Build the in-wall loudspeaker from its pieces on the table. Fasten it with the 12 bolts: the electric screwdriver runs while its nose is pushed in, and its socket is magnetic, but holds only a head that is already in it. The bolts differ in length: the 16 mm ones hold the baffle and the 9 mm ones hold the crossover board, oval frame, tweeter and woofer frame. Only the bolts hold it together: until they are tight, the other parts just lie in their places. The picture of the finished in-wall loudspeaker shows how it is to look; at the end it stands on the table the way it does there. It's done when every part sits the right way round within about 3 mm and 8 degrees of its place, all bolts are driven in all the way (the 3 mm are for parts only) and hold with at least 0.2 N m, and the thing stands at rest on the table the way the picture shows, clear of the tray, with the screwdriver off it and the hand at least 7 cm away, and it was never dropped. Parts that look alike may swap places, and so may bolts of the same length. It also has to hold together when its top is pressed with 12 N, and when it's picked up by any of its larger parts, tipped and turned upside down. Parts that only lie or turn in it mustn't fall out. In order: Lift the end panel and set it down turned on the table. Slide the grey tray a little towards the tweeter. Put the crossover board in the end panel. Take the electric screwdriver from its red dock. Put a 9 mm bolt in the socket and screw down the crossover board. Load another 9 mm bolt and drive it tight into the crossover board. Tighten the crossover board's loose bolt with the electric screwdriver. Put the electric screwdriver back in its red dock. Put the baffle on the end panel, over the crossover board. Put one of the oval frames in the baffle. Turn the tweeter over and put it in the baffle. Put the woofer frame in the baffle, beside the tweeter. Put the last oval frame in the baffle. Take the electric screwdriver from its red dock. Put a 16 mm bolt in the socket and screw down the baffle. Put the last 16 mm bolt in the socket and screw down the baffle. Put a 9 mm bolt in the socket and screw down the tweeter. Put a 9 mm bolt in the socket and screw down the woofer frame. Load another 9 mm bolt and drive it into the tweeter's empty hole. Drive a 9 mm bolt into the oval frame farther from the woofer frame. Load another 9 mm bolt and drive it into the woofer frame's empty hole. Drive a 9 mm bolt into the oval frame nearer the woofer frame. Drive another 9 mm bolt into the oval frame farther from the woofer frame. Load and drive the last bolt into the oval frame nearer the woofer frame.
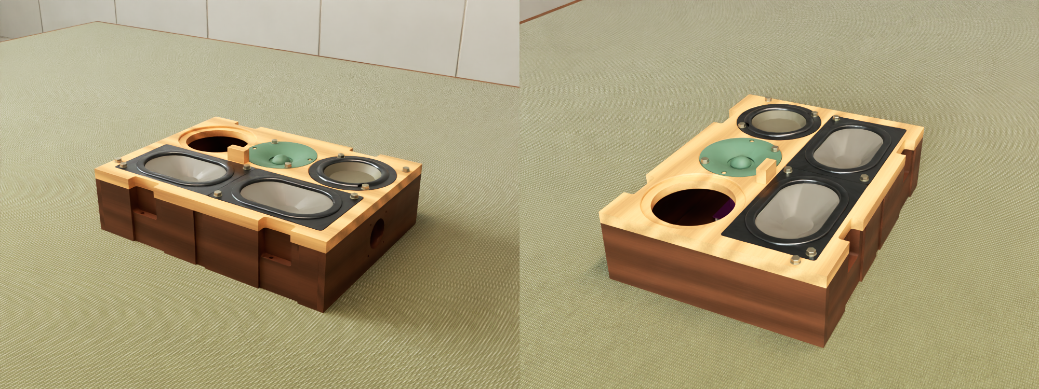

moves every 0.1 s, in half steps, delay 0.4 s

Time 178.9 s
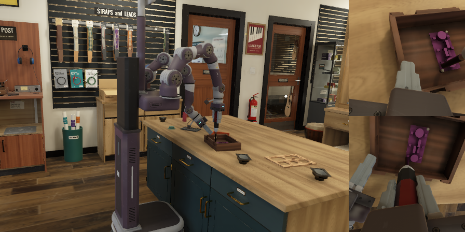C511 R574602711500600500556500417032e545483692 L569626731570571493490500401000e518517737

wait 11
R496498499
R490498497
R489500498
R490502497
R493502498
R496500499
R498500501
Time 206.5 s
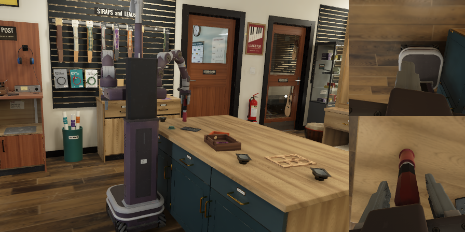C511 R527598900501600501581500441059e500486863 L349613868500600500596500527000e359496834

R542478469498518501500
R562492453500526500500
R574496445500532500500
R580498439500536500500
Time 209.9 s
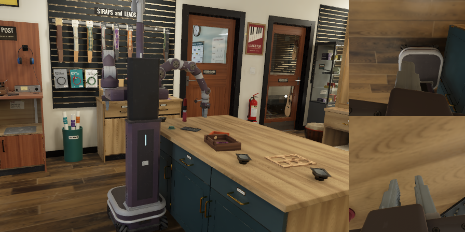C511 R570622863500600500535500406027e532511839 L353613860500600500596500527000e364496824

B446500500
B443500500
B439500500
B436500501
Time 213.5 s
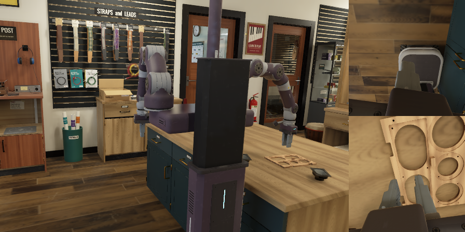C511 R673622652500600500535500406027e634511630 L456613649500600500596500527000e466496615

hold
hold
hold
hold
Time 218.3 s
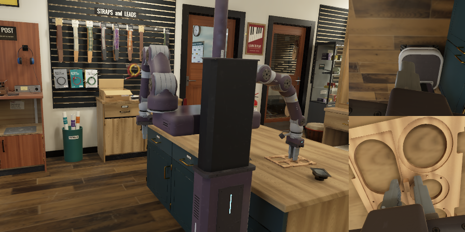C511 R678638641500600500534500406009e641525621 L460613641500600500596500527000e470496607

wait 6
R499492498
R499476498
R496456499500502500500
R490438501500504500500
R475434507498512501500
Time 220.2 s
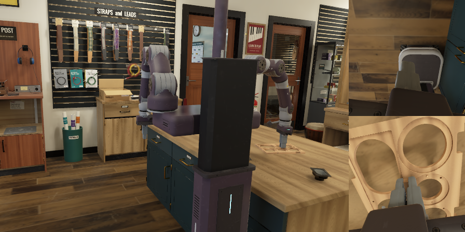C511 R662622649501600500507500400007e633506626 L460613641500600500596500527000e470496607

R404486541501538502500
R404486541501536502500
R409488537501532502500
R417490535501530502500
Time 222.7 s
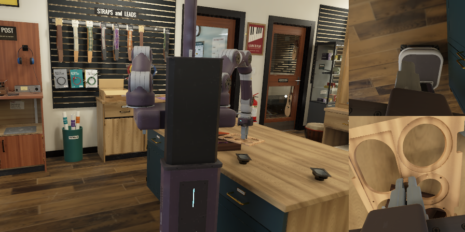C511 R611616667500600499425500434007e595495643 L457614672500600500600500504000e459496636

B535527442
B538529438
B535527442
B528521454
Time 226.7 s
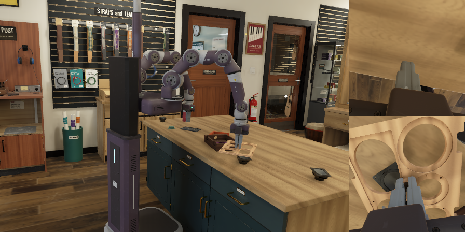C511 R591617619500600501408499540007e563495627 L530613761500600501546501411000e499496746

B509511481
hold
hold
hold
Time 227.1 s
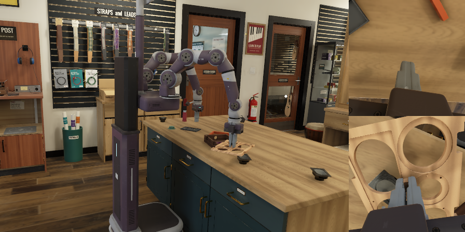C511 R584616621500600500415500553007e556495630 L545614771500600500532500405000e513496759

hold
hold
hold
hold
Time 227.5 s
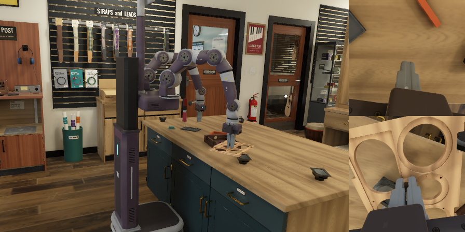C511 R581616619500600500418500558007e554495630 L550613770500600500527500404000e516496760

hold
hold
hold
R498496507500498500500
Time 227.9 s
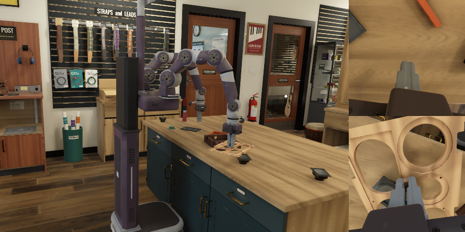C511 R582616619500600500418500557007e555495631 L550614771500600500527500404000e516496760

R499496522500494500500
R500498542500488500500
R500498563500482500500
R499496578500478500500
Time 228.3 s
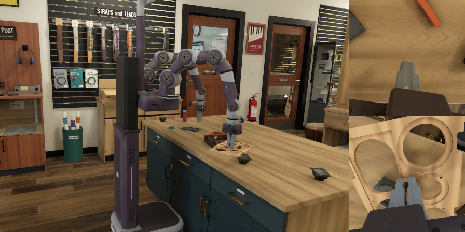C511 R581616619500600500418500557007e555495630 L550613770500600500527500404000e516496760

R500496593502472499500
R501498603502468499500
R503498609502466499500
R501498609502466499500
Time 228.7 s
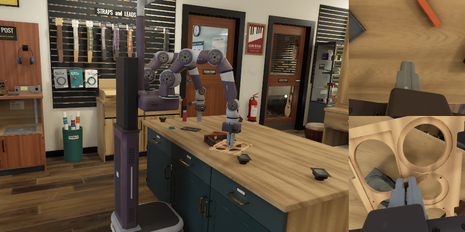C511 R582616627500600500414500551007e556495636 L550613770500600500527500404000e516496760

R501498609502466499500
R503496609502468499500
R503496609502468499500
R503496607502468499500
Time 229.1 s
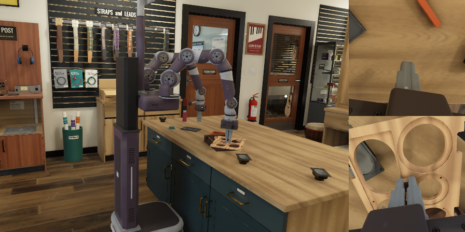C511 R583616647500600499405500531007e558494650 L550613770500600500527500404000e516496760

R503496609502468499500
R505496608503468501500
R505496606503470501500
R503500596502476499500
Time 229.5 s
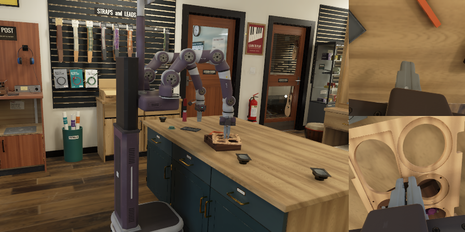C511 R584616669500600499400500508007e558494666 L550613770500600500527500404000e516496760

R502514573502482499500
R500528549502486499500
R500532523
R500526506
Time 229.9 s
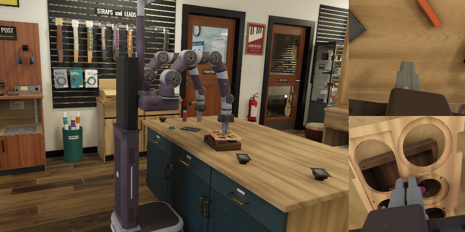C511 R585616689500600499401500487007e556496681 L550613771500600500527500404000e516496760

R500514500
hold
hold
R497496499
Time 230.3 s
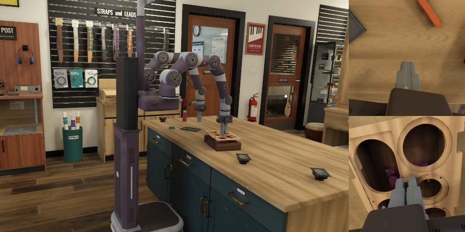C511 R586621703500600499403500475007e556502688 L550613771500600500527500404000e516496760

hold
hold
hold
hold
hold
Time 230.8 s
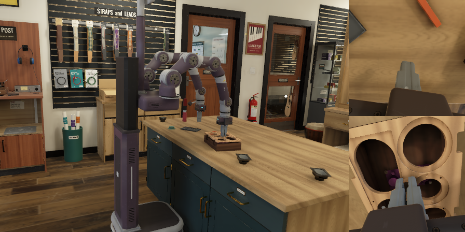C511 R586623703500600500403500475007e557503689 L550613771500600500527500404000e516496760

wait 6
R497504499
R497508499
R497508499
R497504499
R497502499
hold
hold
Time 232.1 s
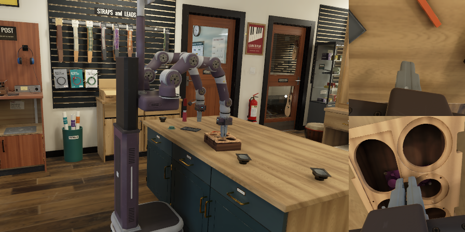C511 R586624703500600500403500475007e557504689 L550613771500600500527500404000e516496760

hold
hold
hold
hold
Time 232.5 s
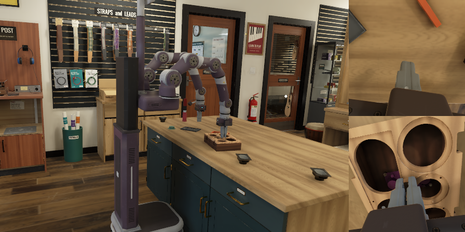C511 R586625703500600500403500475007e557505689 L550613771500600500527500404000e516496760

hold
R497500499
hold
R497500499
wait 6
R497500499500500500514
R497500499500500500510
hold
hold
hold
R498498501
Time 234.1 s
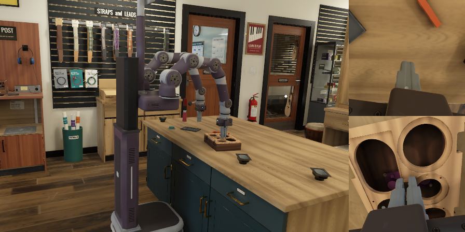C511 R586625702500600500403500475019e557505689 L550613771500600500527500404000e516496760

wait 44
R498494501
R499480498
R501468491500502500540
R505468471500504500540
R509476446500506500540
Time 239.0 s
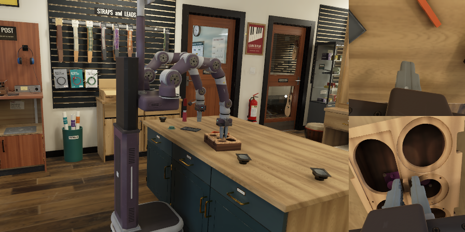C511 R586626703500600500403500475017e558506689 L550613771500600500527500404000e516496760

R514486423501508502530
R517492408498508501500
R517494401498510501500
R519494402498510501500
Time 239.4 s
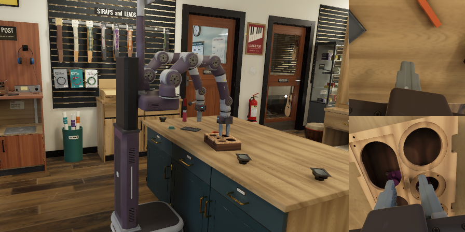C511 R586621701500600500403500476038e557501686 L550613771500600500527500404000e516496760

R521494402500510500500
R521496402499510498500
R521496400497512499500
R521494402497510499500
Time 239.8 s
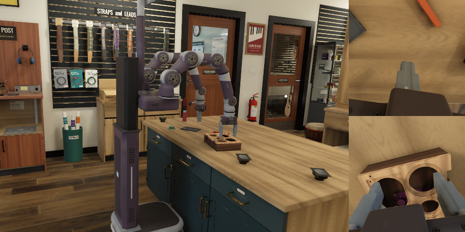C511 R590619682500600500402500482083e560499674 L550613770500600500527500404000e516496760

R519494402498510501500
R519496402498508501500
R519496401497508499500
R517498401497508499500
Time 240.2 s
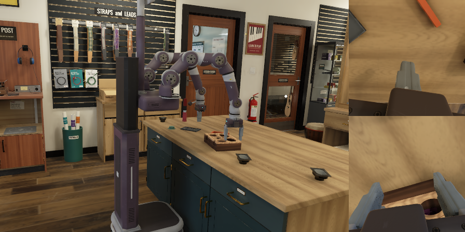C511 R594618662500600501401500490083e562499660 L550613770500600500527500404000e516496760

R517510408
R515526425498504501500
R510542454
R504548480
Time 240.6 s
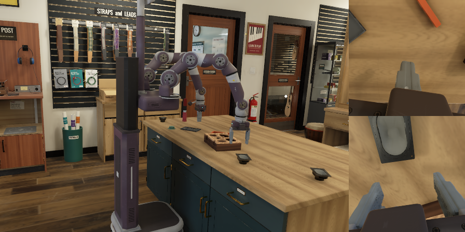C511 R598618644499600501400499495083e563500647 L550613770500600500527500404000e516496760

R499540496
R498528501
hold
R498504501
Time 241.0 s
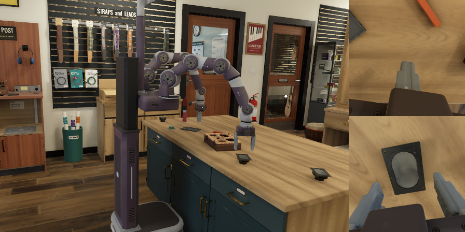C511 R602623626499600501400499500083e564508637 L550613770500600500527500404000e516496760

hold
hold
hold
hold
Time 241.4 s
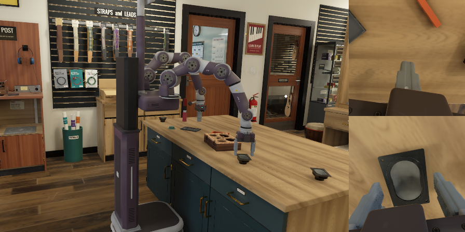C511 R602629625499600500400499500083e565514636 L550613770500600500527500404000e516496760

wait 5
R497500503
R497504503499500498500
R496508501
R498508501
R498506501
R496504501
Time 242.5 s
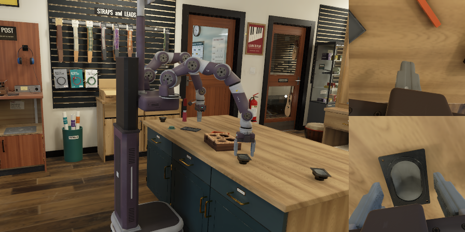C511 R602630626499600500400499500083e565514636 L550613770500600500527500404000e516496760

R496502501
hold
hold
hold
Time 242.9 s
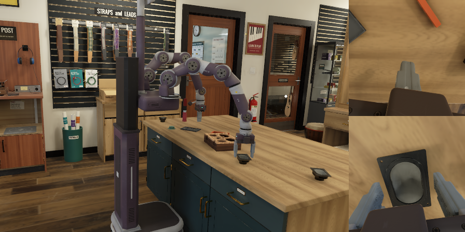C511 R602632626500600500400500500083e566515636 L550613770500600500527500404000e516496760

hold
R498498501500500500494
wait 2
R498496501500500500494
hold
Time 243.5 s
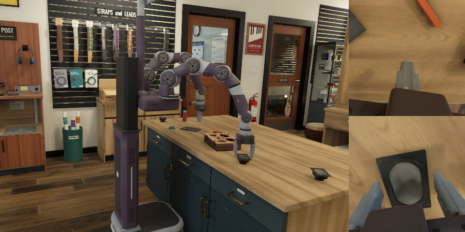C511 R602632626500600500400500500083e566516636 L550613770500600500527500404000e516496760

R498498501500500500494
hold
R498498501499500498494
hold
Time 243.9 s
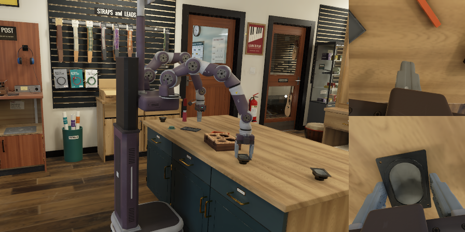C511 R602633626500600500400500500071e566516636 L550613770500600500527500404000e516496760

hold
hold
hold
hold
